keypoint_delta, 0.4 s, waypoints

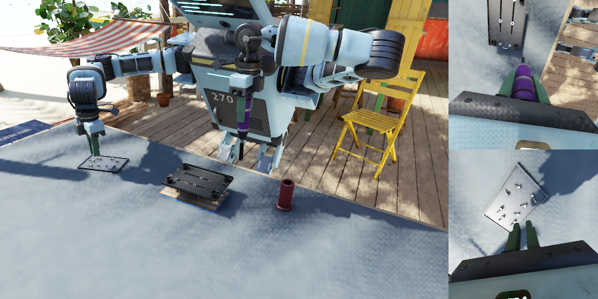R -423 494 883, -1 100 1, 72 2 -70, 13. L 67 304 779, 0 100 0, 48 0 88, 33. Base. Camera 566, 2 47 88, 100 -4 0

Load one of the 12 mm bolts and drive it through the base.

R507505507518500512481501494 L500499500484500471516500529 B500500500
